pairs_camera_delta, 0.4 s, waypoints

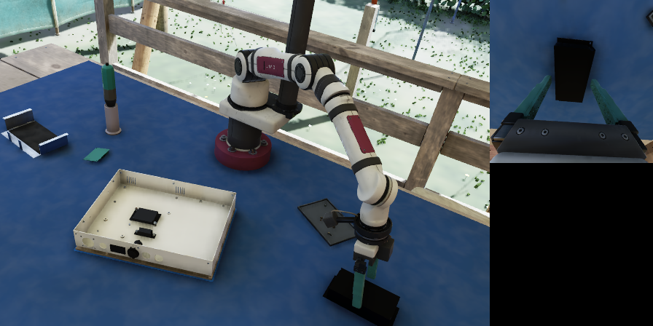R 248 257 917, 5 86 50, 53 -45 72, 80. Camera 768, 9 -81 -58

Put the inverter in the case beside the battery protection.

position x=+1 y=+17 z=+10 rotation rx=+0.3 ry=+0.0 rz=+0.0
